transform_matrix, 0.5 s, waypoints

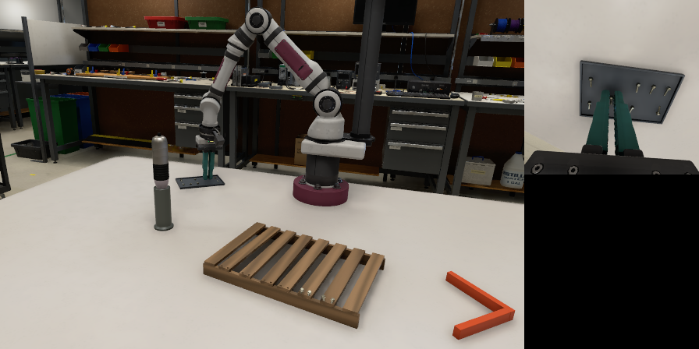R 12 -377 25, -7 -9 -99, 65 -76 2, 6. Camera 1126 136 428, -91 -27 -31, -29 96 3
matrix: 0.756 0.651 -0.074 0.012 0.645 -0.759 -0.089 -0.377 -0.114 0.019 -0.993 0.025; gripper: 0.006

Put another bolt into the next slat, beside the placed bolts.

matrix: 0.667 0.660 0.345 0.195 0.724 -0.683 -0.093 -0.319 0.174 0.312 -0.934 0.057
